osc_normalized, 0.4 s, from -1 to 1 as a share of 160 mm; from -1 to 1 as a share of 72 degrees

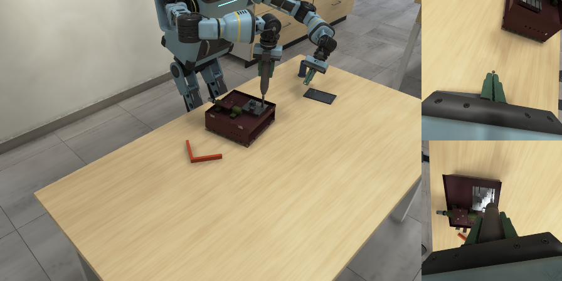R 524 -188 1036, 1 0 -100, 87 49 0, 36. L 538 144 866, -1 -63 -78, -99 -12 11, 2. Base. Camera 1332 -1324 1768, -55 55 -62, 71 70 0

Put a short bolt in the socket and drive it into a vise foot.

[-0.001, 0.001, -0.003, 0.000, 0.000, 0.000, 1.00, -0.274, -0.490, 0.187, -0.340, -0.056, -0.046, 1.00, 0.000, 0.000, 0.000]
